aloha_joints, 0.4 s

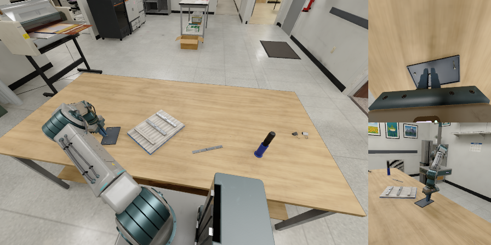R joints 27 71 -27 57 23 62 124, 552 -431 34, -14 -1 -99, 10 -99 0, 6. Torso joints 533. Base. Head -80 47. Camera -62 71 785, 12 -67 -73, -98 -17 0
[0.474, 1.246, -0.475, 0.991, 0.393, 1.082, 2.167, 0.06, 0.533, 0.000, 0.000, 0.000, -1.395, 0.816]

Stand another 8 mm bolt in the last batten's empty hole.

[0.381, 1.047, -0.514, 1.416, 0.499, 0.625, 2.256, 0.00, 0.533, 0.000, 0.000, 0.000, -1.395, 0.816]
